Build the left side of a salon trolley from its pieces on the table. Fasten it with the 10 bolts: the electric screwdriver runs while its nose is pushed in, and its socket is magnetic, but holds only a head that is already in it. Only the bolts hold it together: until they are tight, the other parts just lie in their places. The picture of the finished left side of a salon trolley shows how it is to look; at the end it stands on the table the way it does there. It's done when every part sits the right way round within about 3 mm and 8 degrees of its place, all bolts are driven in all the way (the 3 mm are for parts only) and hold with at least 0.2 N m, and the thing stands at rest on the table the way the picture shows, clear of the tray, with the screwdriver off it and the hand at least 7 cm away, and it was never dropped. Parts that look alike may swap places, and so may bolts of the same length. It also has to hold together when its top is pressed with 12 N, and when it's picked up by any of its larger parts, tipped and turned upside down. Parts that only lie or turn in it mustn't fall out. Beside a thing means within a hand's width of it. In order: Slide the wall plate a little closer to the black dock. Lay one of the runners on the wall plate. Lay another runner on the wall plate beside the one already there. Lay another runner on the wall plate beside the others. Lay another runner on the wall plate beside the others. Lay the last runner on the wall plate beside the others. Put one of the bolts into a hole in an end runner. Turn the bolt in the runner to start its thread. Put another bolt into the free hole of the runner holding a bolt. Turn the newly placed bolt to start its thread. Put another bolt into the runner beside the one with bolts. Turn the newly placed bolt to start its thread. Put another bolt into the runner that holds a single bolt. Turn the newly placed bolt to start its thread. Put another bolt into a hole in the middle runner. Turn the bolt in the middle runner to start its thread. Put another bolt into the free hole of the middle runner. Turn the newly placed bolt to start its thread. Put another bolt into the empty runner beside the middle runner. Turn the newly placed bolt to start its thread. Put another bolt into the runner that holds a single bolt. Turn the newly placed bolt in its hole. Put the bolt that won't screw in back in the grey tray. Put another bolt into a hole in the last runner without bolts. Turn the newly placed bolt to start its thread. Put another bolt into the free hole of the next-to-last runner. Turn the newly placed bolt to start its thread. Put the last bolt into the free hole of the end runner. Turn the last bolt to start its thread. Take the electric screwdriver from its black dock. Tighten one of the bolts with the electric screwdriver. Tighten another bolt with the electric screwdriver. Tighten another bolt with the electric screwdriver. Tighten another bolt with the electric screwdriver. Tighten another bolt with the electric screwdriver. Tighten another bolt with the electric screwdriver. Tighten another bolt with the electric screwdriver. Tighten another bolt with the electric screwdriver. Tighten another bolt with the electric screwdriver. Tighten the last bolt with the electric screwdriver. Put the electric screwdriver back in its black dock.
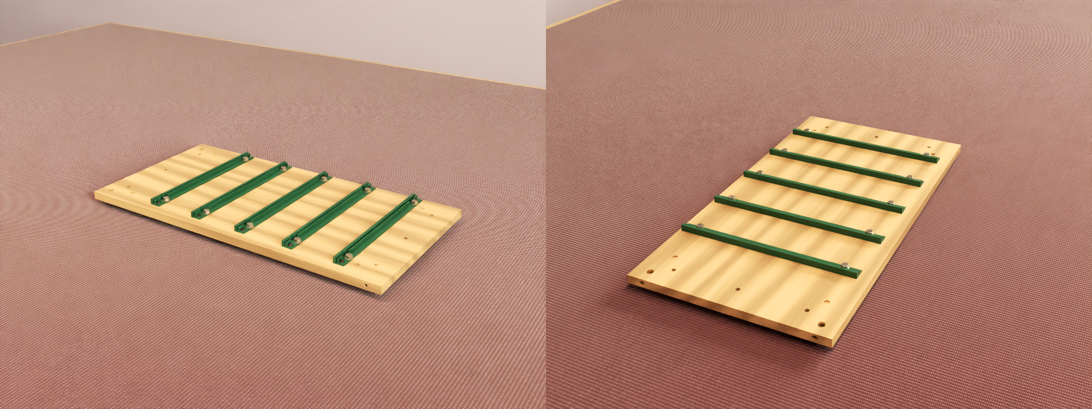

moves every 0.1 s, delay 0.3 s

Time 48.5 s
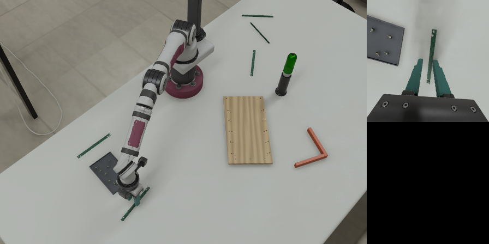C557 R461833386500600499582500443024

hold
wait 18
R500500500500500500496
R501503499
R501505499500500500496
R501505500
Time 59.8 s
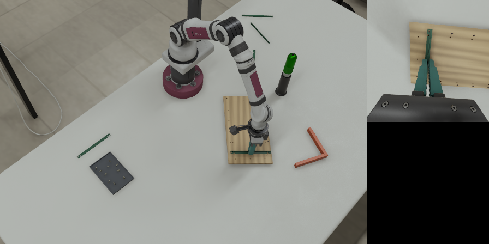C557 R565831435500600500499500600004

hold
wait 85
R500501500500500500514
R500501500500500500510
hold
hold
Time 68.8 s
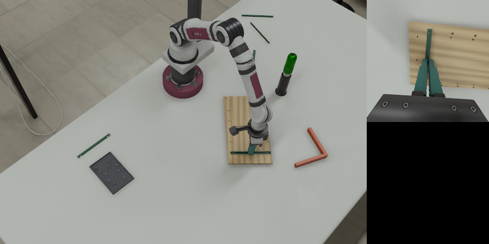C557 R565832435501600500499500600004

R500499500
R500496500
R501491503500499500500
R502485507500497500500
R505483515500494500510
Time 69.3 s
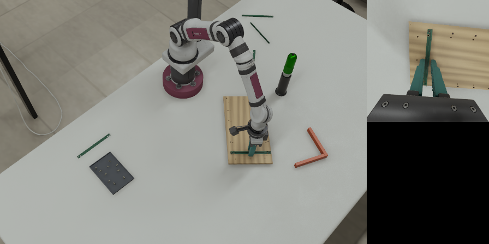C557 R565832435501600500499500600014

R508486526500490501500
R510492537500487501500
R512497544501484500500
R512499549501483500500
R511500552501482500500
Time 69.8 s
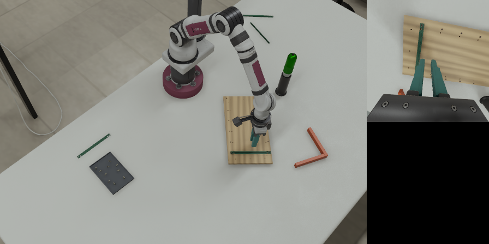C557 R568825445500600499486501599024

R509501552501482500500
R508501553501482500500
R506500553501482499500
R505500553502482499500
R504500554502481500500
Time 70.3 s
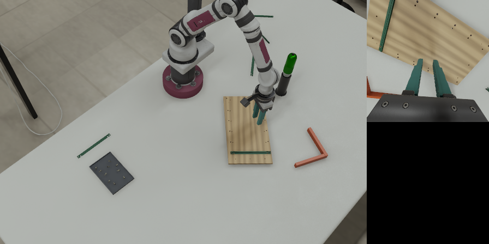C557 R573825471500600498455501589024

R503500554501481500500
R502501554501482500500
R502502554502482500500
R502504554502482500500
R502505554502482500500
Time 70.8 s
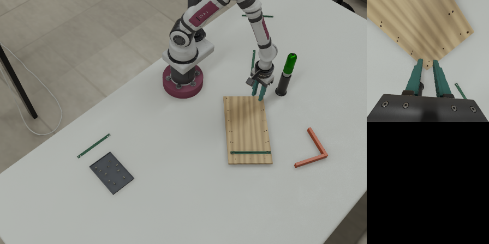C557 R576825499501600498429502570024

R502506554502482500500
R502507553502482500500
R503506552502482500500
R503506552502482500500
R502506548502484500500
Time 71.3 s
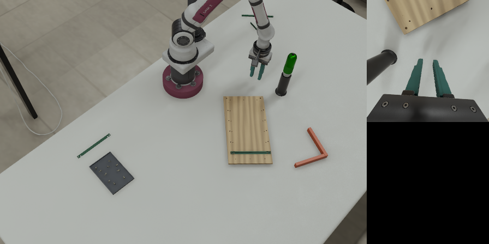C557 R577827524501600498412501547024

R501505539502487500500
R501504527502491500500
R501503516502495500500
R501501508
R500500503501499500500
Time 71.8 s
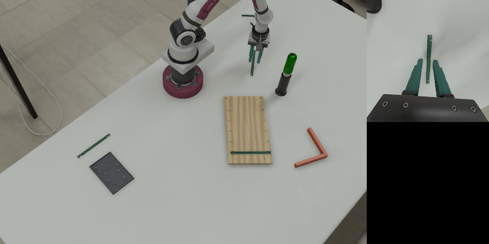C557 R578830548501600499402501519024

hold
hold
hold
hold
hold
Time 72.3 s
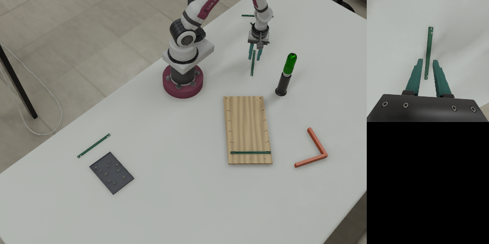C557 R578830550501600500401501517024

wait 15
R499501499
R496503499
R494505498
R494506498
R494506499500499500500
R497506500
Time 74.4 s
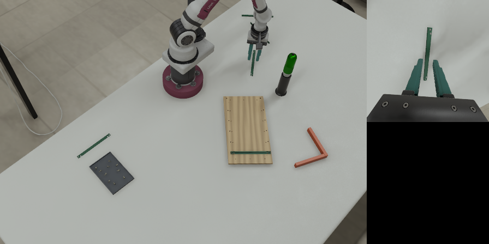C557 R577831549501600500402501517024

R499505500
R500504500
R500503500
R501503500
hold
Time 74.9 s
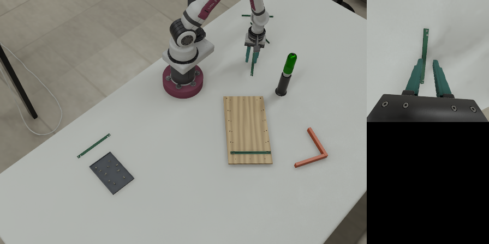C557 R575834549501600500401501516024

R502502500
R502502500
R503503500
R503503499
R504503499
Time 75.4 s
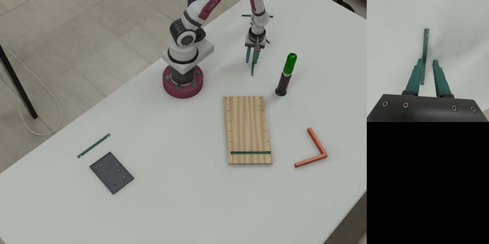C557 R576835549501600500401501516023

R504502499
R505500499
R507498499
R510497499
R511497498
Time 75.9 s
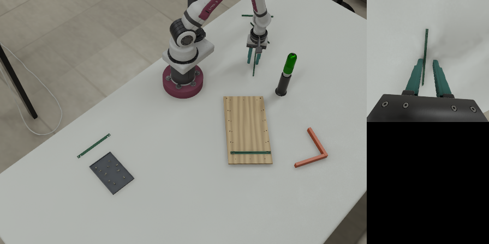C557 R578835548501600500401501516024

R509498499
R505500499
R505500499
R504500499
R504500500
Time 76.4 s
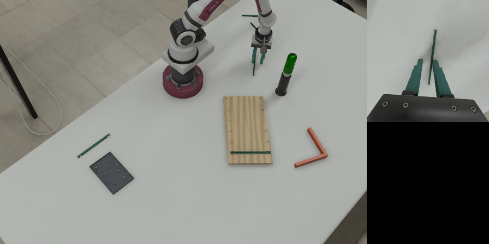C557 R583834548500600500401500516024

R504500500
R504499500
hold
R499499500
R497498500
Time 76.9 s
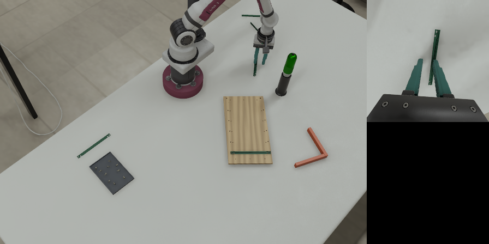C557 R585834547501600500401500516024

R495498500
R493498501
R492499501
R493500501
hold
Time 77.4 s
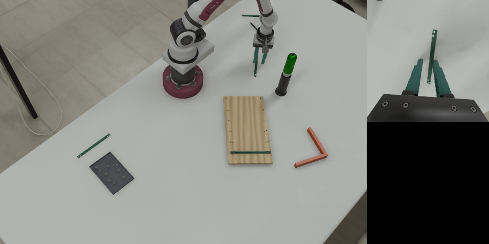C557 R583833548501600500401501516024

hold
hold
hold
hold
hold
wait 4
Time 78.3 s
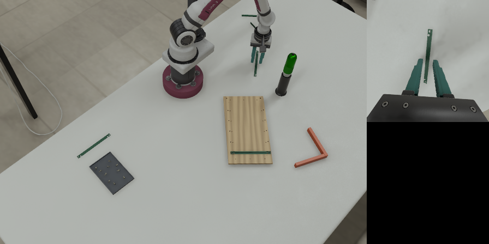C557 R581833548501600500401501516024

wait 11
R499500500500500500496
R499503500
R499505500500500500496
R500505500500500500496
R500503500
R500502500500500500496
hold
hold
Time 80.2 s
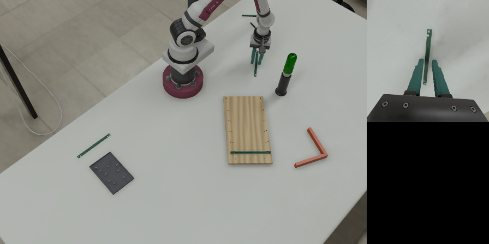C557 R581835548501600500401501516016

R500500500500500500496
hold
R500500500500500500496
R500500500500500500497
hold
R500500500500500500497
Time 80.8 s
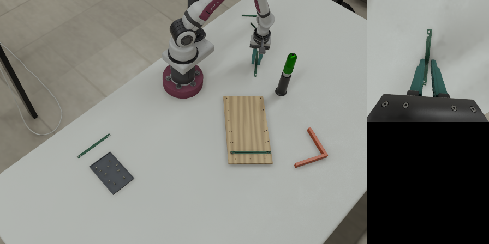C557 R581835548501600500401500516012

hold
hold
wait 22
R500498500
R500495499
R498488496500502500500
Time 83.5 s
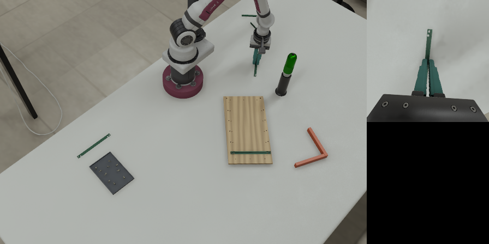C557 R581835548501600500401500516004

R496480490500504500500
R493478479500508500500
R488481469500513501500
R484487459499517501500
R482494454499519501500
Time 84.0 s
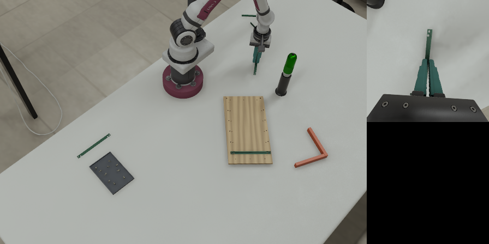C557 R580829545501600501402501520004

R481498450499520501500
R482500448498521501500
R485500448498521501500
R487501447498521501500
R491500446498521501500
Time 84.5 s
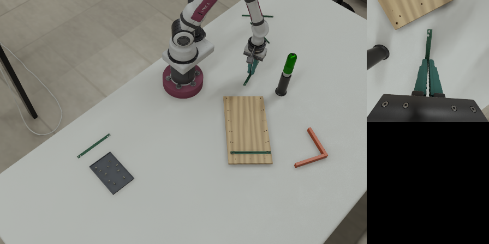C557 R570824520501600502416500553004

R494500446498521501500
R498500446498521501500
R500501445498521501500
R501501445498521501500
R501501445498521501500
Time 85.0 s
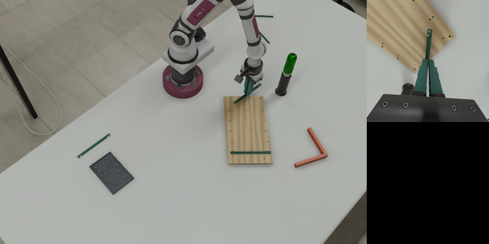C557 R566824492501600502441499581004

R500501446498521500500
R500500447498521500500
R499502448498520501500
R498505452499518501500
R498510462499514500500
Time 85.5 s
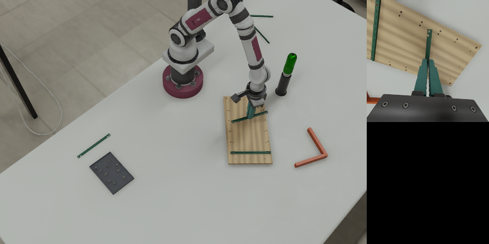C557 R566825468501600501472499596004

R498513472499511500500
R499512484498506500500
R500508493499503500500
hold
hold
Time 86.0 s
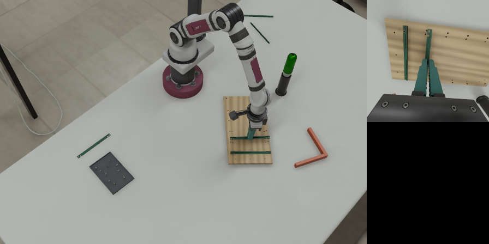C557 R565829448500600501498499600004

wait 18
R500501500
R500503500
R500504500
R500504500
R500503500
R500502500
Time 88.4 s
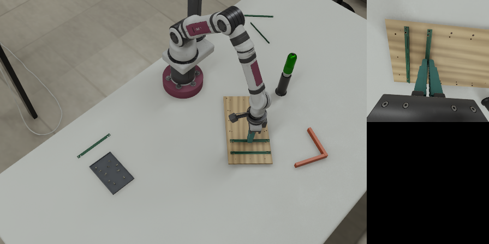C557 R565831447500600500499500600004

R500502500
hold
R500502500
hold
hold
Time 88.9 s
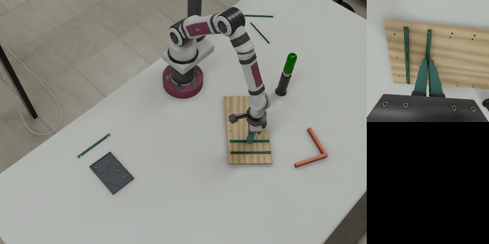C557 R564832447500600500499500600004

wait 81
R500501500500500500515
R500501500500500500510
hold
hold
hold
R500497500
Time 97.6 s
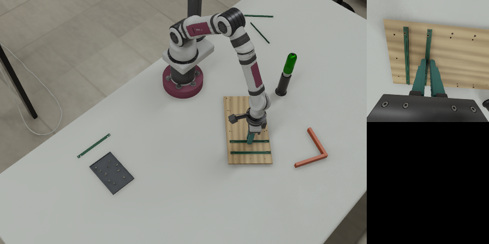C557 R564832447500600500499500600015

R500493502500499500500
R501486507500497500500
R501483514500495500510
R502485526500490499500
R502490537500486499500
R502495547501482499500
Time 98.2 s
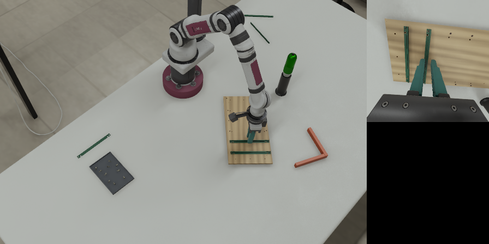C557 R565828449500600500496500600014

R502499551501480499500
R501500553501479499500
R500501554502479499500
R499501555502479498500
R499501556502479498500
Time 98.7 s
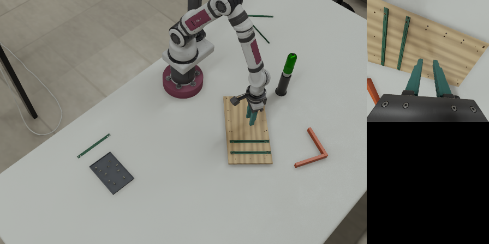C557 R566824470502600499467501595024

R500501555503479499500
R502500555503479499500
R504500554503479499500
R508500554503479499500
R511500553503479499500
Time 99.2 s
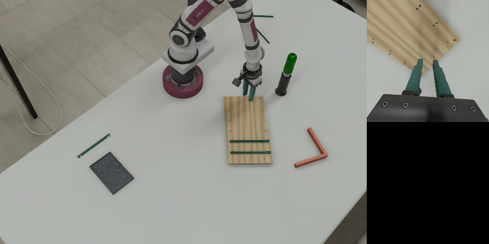C557 R566825498504600502435501576024

R514500553503479499500
R517500553503479500500
R518499553503479500500
R518499553504479499500
R518500553504479499500
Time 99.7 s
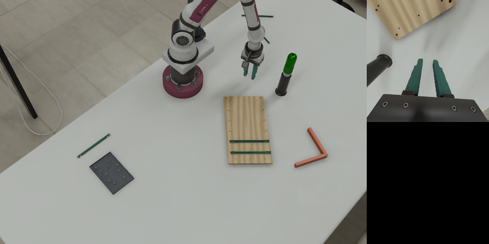C557 R571825523504600504413502550024

R517502553504479500500
R516504554503479500500
R514505554503479500500
R513505554503479499500
R512505555504479499500
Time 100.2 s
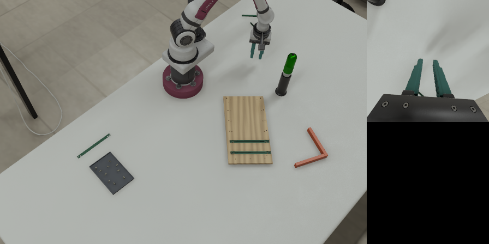C557 R581825553501600509401500511024

R510505555504479500500
R509505553503480500500
R507506550503481500500
R505505542503484500500
R503504532503488500500
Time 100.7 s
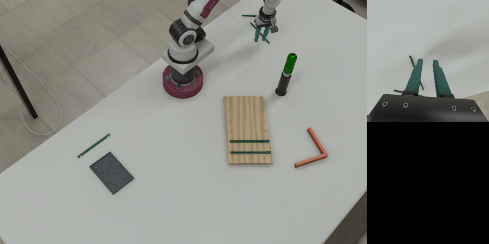C557 R588828580497599511404500473024

R502503520502493500500
R501502511
R501501504501499500500
hold
hold
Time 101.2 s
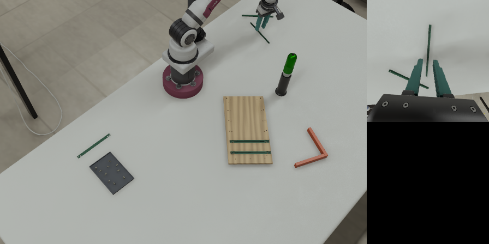C557 R590830597494599512412500453024

hold
hold
hold
hold
hold
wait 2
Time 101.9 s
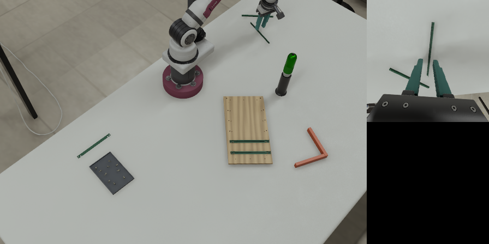C557 R590830598494599513412501453024

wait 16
R499500498500499500500
R499500497
hold
R500500499500499500500
hold
hold
hold
hold
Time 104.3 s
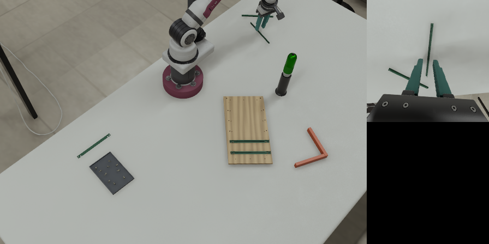C557 R590830597494599513413501451024

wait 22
R499499500
hold
hold
R500501499
hold
hold
hold
hold
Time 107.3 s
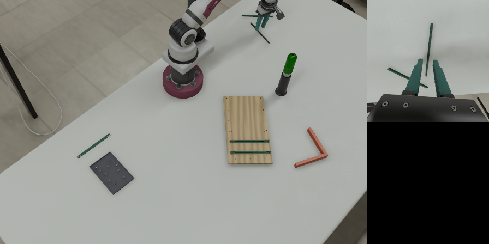C557 R589830597494599513413501451024

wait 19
R497503499
R494507497
R495508497
R498506499
R498504499
R498503499
R497501498
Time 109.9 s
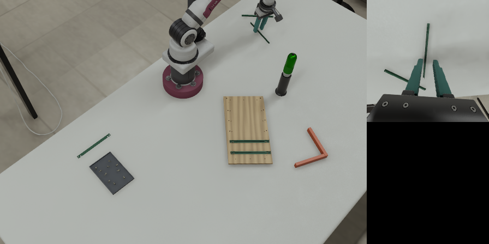C557 R588833596494599513413501451024

R496500498
R496500498
R496500498
R497500498
R497500499
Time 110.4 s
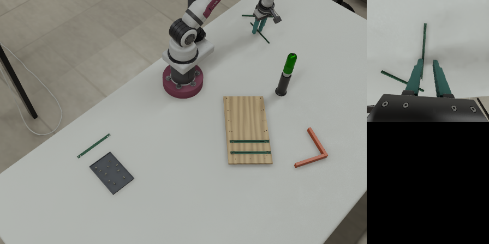C557 R586834595494599513413501451024

R499499499
R501498500
R503497502
R505498503
R507499504
